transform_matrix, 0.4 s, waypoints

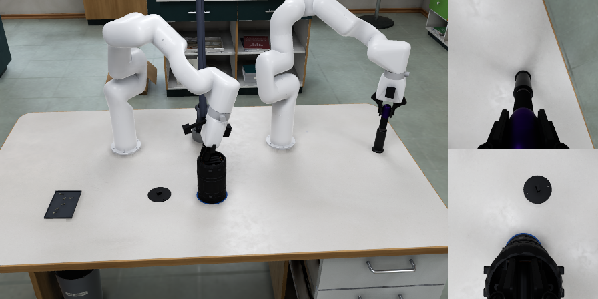R 401 2 188, 5 -29 -96, -99 -17 0, 18. L 142 731 190, 0 0 -100, 42 91 0, 35. Camera 1772 -24 1119, -83 5 -56, 6 100 0
right matrix: 0.162 -0.985 0.053 0.401 -0.943 -0.170 -0.287 0.002 0.292 -0.003 -0.956 0.188; gripper: 0.018
left matrix: -0.906 0.423 -0.001 0.142 0.423 0.906 0.002 0.731 0.002 0.002 -1.000 0.190; gripper: 0.035

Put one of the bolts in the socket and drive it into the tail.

right matrix: 0.161 -0.986 0.052 0.401 -0.943 -0.169 -0.286 0.000 0.291 -0.003 -0.957 0.213
left matrix: -0.906 0.423 -0.001 0.142 0.423 0.906 0.002 0.731 0.001 0.002 -1.000 0.190; gripper: 0.000
